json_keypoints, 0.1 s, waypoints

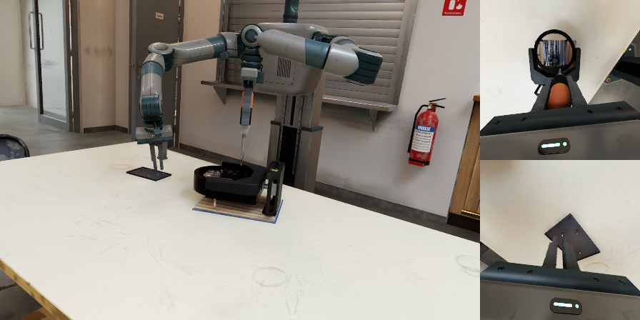R 625 -177 42, -30 -15 -94, 75 -65 -13, 12. L 599 199 279, 0 -1 -100, -84 -54 0, 35. Base. Camera 1597 917 475, -78 -57 -26, -60 79 8
{"right": {"points": [660.3, -159.3, 154.7, 612.9, -166.9, 43.6, 636.9, -187.6, 39.4]}, "left": {"points": [598.6, 199.8, 398.5, 575.6, 184.1, 278.6, 622.0, 214.1, 278.5]}, "base": [0.0, 0.0, 0.000]}

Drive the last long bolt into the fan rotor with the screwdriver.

{"right": {"points": [661.4, -161.0, 149.7, 614.0, -168.6, 38.6, 638.1, -189.4, 34.3]}, "left": {"points": [599.0, 199.9, 399.8, 580.4, 186.6, 279.9, 617.8, 210.5, 279.7]}, "base": [0.0, -0.1, 0.000]}
